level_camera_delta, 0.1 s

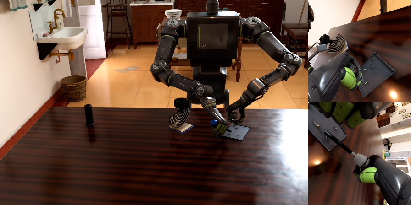R 245 780 1350, -31 87 -39, 85 7 -52, 0, tips 35 63 103, 20 37 69, 6 35 69, -9 31 66, -21 30 63. L 368 781 1487, -2 98 -20, 79 -10 -60, 0, tips 17 -42 106, 19 -50 107, 7 -45 63, -10 -43 57, -22 -42 51. Base. Camera 828, -1 40 92, 100 4 0

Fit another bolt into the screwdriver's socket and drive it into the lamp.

R501501503501500500500t499502499i501507487m500509486r499510488l500510485 L500500500t504479484i505519484m500500500r500500500l500500500 B500500500
